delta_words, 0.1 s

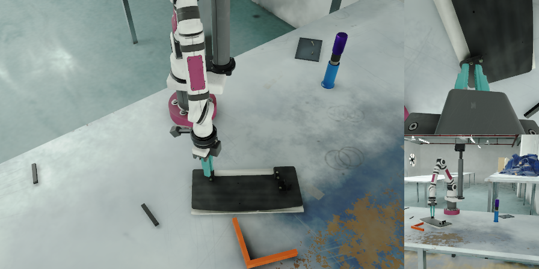R -29 815 562, 3 100 -1, -41 1 -91, 10. Camera 857, -5 76 65, 100 6 0

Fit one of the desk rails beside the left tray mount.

R left 5 up 15 near 7 cw 1
